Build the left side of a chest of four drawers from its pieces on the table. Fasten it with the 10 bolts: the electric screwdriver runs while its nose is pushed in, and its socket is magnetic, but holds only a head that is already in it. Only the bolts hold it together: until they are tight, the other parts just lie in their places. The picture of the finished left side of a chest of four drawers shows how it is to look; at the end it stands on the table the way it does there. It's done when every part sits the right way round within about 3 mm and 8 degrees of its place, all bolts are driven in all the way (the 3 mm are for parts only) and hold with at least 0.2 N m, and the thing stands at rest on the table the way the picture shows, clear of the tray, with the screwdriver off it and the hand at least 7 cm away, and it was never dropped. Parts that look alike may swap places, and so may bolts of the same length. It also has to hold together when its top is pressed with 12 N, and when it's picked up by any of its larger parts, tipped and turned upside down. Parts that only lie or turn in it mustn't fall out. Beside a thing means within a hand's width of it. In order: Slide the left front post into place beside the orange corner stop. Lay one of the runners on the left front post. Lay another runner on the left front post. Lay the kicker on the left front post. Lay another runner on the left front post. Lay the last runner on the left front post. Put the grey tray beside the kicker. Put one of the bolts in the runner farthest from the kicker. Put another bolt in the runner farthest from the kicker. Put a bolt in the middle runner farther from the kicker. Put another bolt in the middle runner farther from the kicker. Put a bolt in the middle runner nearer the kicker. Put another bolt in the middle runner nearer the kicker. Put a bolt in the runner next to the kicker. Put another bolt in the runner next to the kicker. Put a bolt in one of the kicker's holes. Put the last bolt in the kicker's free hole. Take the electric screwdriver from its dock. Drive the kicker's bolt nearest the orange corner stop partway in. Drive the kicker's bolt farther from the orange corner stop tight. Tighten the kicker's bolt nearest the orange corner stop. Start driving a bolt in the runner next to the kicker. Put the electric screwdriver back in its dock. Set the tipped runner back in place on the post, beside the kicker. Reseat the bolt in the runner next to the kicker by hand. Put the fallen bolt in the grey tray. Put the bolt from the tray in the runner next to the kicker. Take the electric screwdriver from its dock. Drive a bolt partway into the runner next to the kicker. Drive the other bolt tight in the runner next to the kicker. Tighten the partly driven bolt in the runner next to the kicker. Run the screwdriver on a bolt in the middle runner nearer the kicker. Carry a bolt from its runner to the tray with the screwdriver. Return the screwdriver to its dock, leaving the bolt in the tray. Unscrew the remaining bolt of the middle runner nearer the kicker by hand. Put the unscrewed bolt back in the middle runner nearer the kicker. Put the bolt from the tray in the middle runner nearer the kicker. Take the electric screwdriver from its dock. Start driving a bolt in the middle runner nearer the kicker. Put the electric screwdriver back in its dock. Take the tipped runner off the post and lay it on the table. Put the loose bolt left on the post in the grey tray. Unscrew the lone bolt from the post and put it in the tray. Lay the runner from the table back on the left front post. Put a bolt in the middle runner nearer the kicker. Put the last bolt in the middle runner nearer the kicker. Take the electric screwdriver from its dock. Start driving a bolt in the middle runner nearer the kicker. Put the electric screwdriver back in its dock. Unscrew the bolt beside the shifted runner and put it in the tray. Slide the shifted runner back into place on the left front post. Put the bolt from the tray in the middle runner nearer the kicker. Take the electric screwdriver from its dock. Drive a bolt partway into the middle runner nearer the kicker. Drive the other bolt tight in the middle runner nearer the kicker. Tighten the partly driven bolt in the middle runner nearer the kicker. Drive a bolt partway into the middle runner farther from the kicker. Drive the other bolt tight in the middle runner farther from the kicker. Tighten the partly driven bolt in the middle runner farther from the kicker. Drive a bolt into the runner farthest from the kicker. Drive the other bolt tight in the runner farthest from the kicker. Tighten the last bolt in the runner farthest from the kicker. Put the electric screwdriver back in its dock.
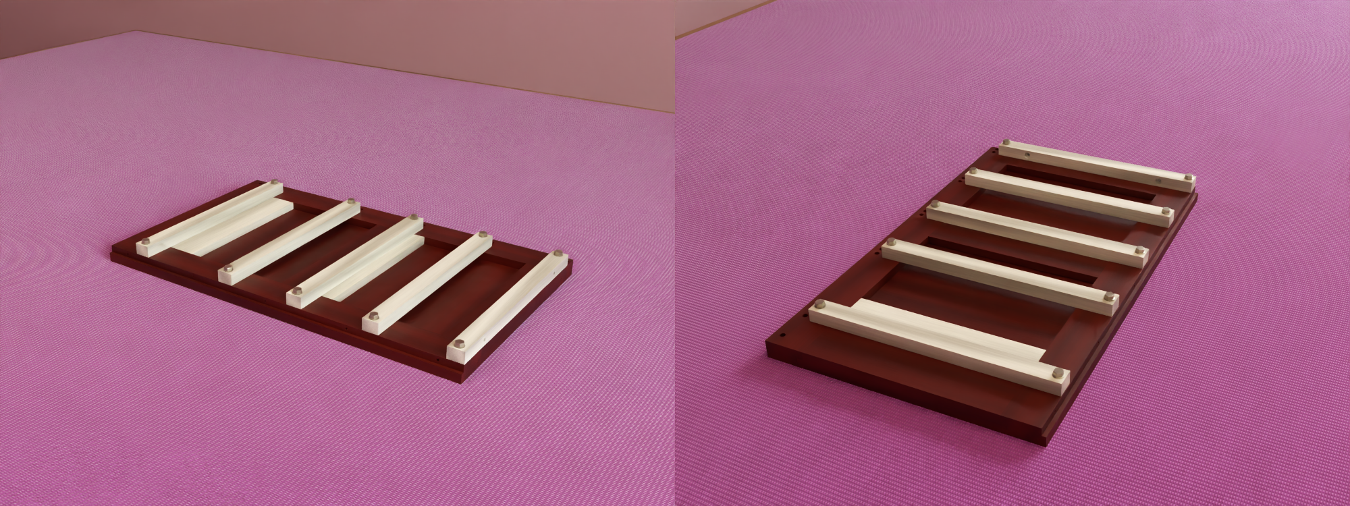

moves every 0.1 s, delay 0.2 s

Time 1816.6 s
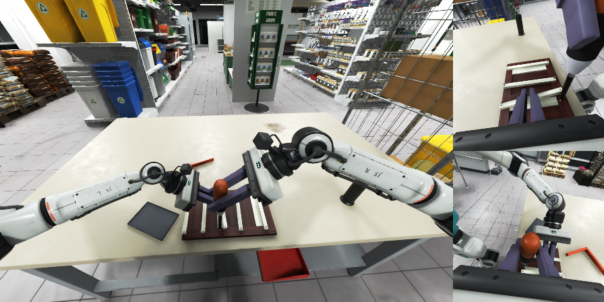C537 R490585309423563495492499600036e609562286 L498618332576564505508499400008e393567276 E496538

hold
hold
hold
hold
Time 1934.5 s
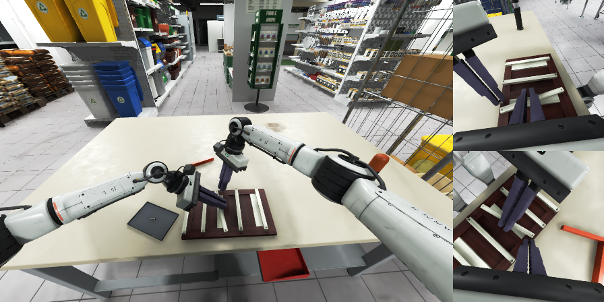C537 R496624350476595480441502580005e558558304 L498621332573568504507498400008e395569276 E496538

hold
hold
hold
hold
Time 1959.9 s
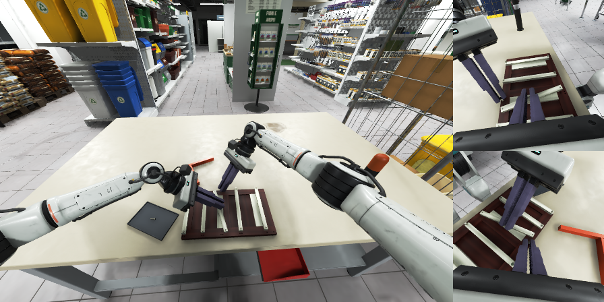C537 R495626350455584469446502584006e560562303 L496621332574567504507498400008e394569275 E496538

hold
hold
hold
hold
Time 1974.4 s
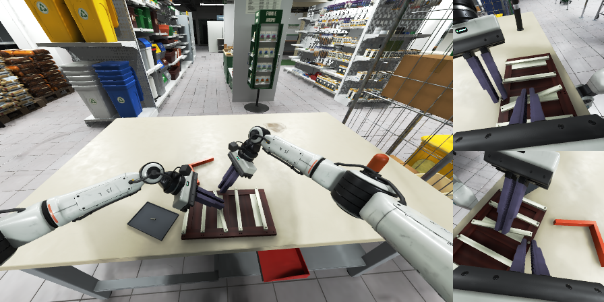C537 R495626350449584481468502595012e572566301 L496621332574567504507499400008e394569275 E496538

R500500500500518501500
R501501500500518500500
R500501500499517500500
R500500500499517500500
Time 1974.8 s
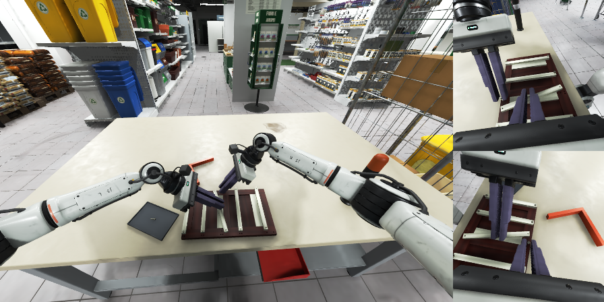C537 R495626350445584496494501600012e582569297 L496621332574567504507499400008e394569275 E496538

R500500500500517500500
R500500500500517500500
R500500500500517501500
R500500500500517501500
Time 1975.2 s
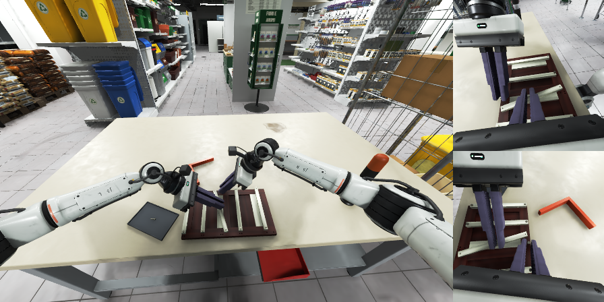C537 R495626349446584510520501598012e588570294 L496621332574567504507499400008e394569275 E496538

R500501500500517500500
R500501500500518500500
R500501500499518500500
R500500500499515500500
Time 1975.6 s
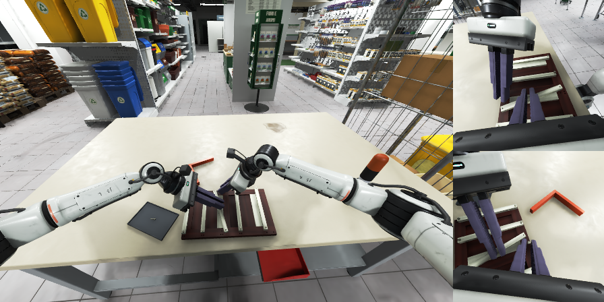C537 R495626349450583524544501590012e591571293 L496621332574567504507499400008e394569275 E496538

R499500501500508500500
hold
hold
R500500500500500500488
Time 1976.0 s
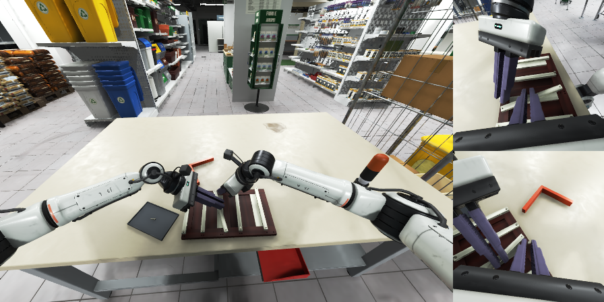C537 R495626349456583533562501579012e590573292 L496621332574567504507499400008e394569275 E496538

hold
hold
hold
hold
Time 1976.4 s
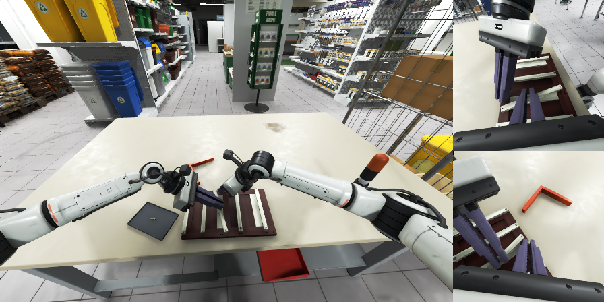C537 R495626349456583534562501579006e590573292 L496621332574567504507499400008e394569275 E496538

R500501500500495500500
R500501500500488500500
R500501500499484500500
R500501500500483500500
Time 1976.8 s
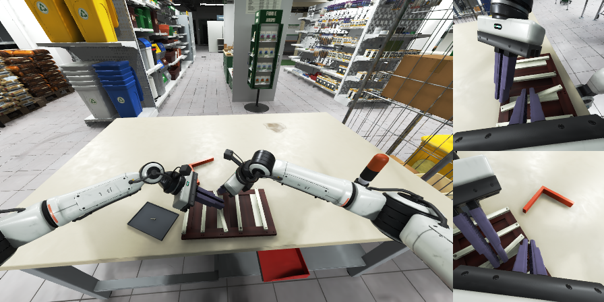C537 R495626349454583531557501582006e590573292 L496621332574567504507499400008e394569275 E496538

R501501500500482500500
R501501500500483500500
R501500500500483499500
R501500500500483499500
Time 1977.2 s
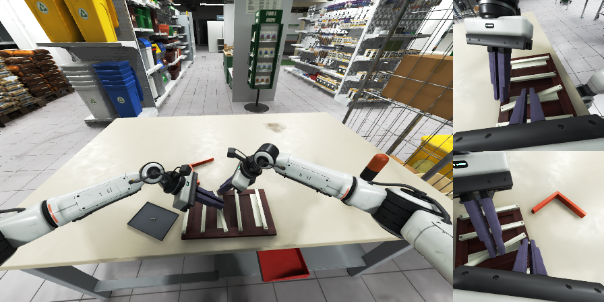C537 R495626349447583518534502594006e590571293 L496621332574567504507499400008e394569275 E496538

R500500500500483499500
R500500500500483500500
R501500500501483500500
R501500501501483500500
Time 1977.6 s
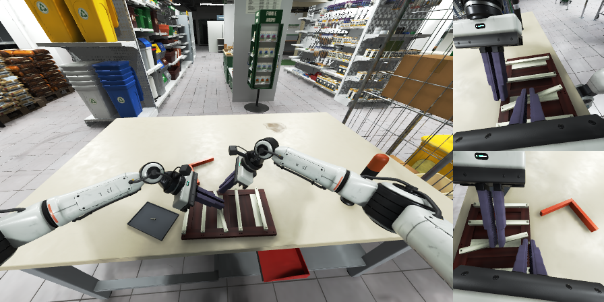C537 R495626349445583503509502600006e587569295 L496621332574567504507499400008e394569275 E496538

R500500501500482499500
R500500501500483499500
R500500501501483500500
R500500501501483500500
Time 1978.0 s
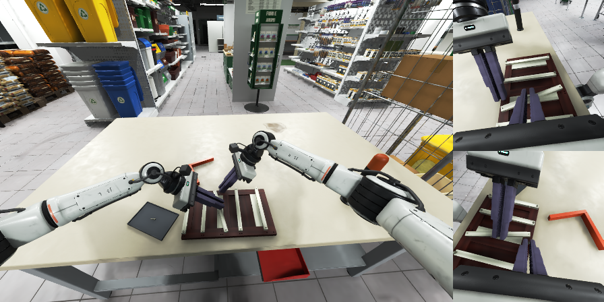C537 R495626349446583488482502598006e580568299 L496621332574567504507499400008e394569275 E496538

R500500501501483500500
R500500501501483500500
R500500501500488500500
R500499501
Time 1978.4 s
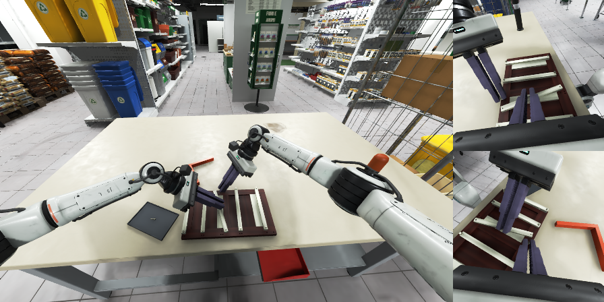C537 R495626350450583475457501590006e569564302 L496621332574567504507499400008e394569275 E496538

hold
hold
hold
hold
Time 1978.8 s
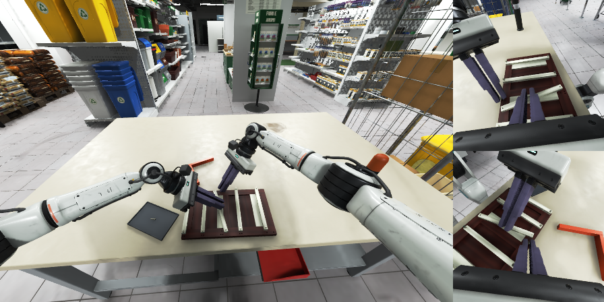C537 R495626350453583471450502587006e563562303 L496621332574567504507499400008e394569275 E496538

hold
hold
hold
hold
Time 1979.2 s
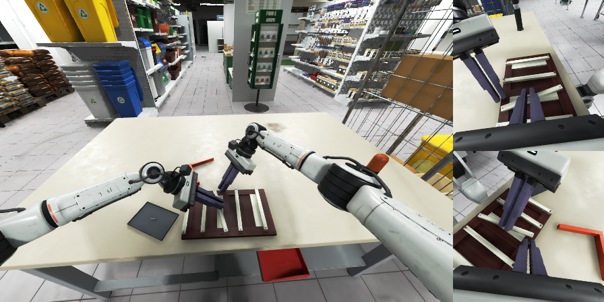C537 R495626350453583471451502587006e563562303 L496621332574567504507499400008e394569275 E496538

hold
hold
hold
hold
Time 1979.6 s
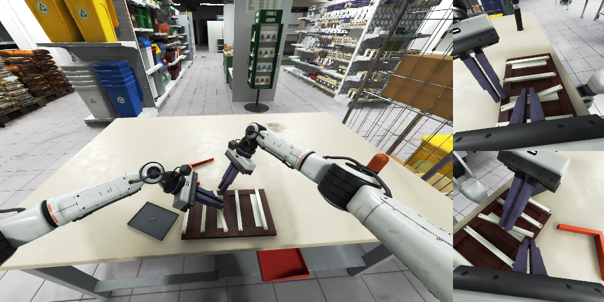C537 R495626350453583471451502587006e563562303 L496621332574567504507499400008e394569275 E496538

hold
hold
hold
hold
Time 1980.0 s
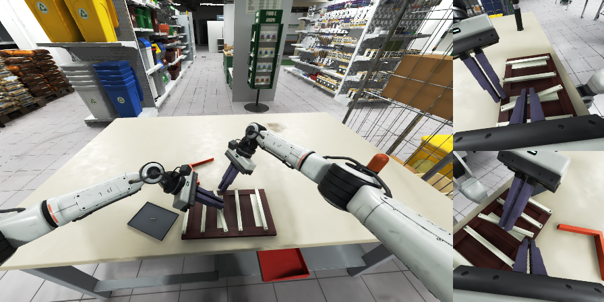C537 R495626350453583471451502587006e563562303 L496621332574567504507499400008e394569275 E496538

hold
hold
hold
hold
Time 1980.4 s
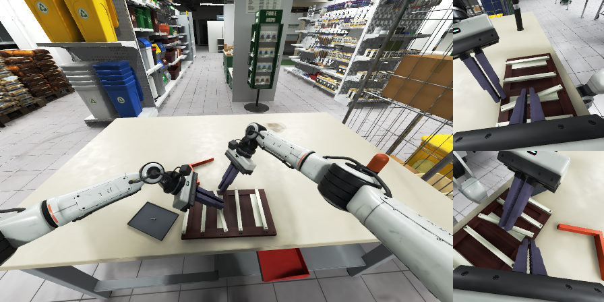C537 R495626350453583471451502587006e563562303 L496621332574567504507499400008e394569275 E496538

hold
hold
hold
hold
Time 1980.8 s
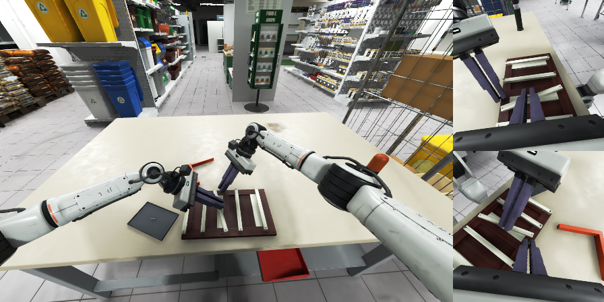C537 R495626350453583471451502587006e563562303 L496621332574567504507499400008e394569275 E496538

hold
hold
hold
hold
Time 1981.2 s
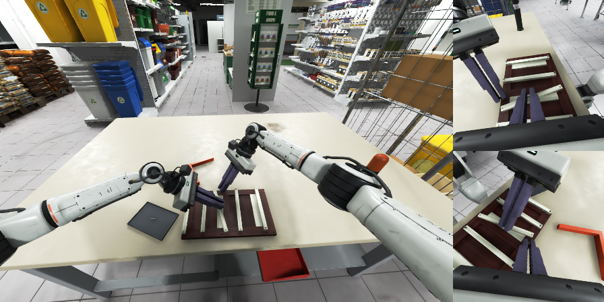C537 R495626350453583471451502587006e563562303 L496621332574567504507499400008e394569275 E496538

hold
hold
hold
hold
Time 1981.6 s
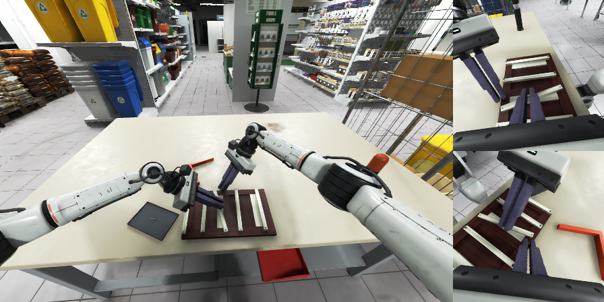C537 R495626350453583471451502587006e563562303 L496621332574567504507499400008e394569275 E496538

hold
hold
hold
hold
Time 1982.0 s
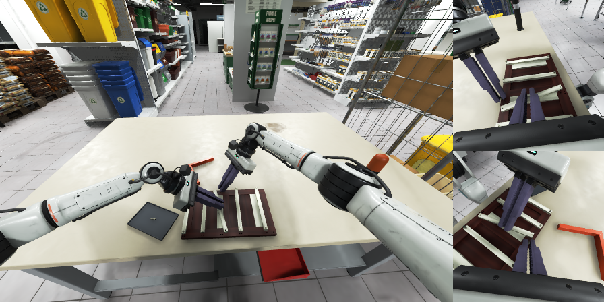C537 R495626350453583471451502587006e563562303 L496621332574567504507499400008e394569275 E496538

hold
hold
hold
hold
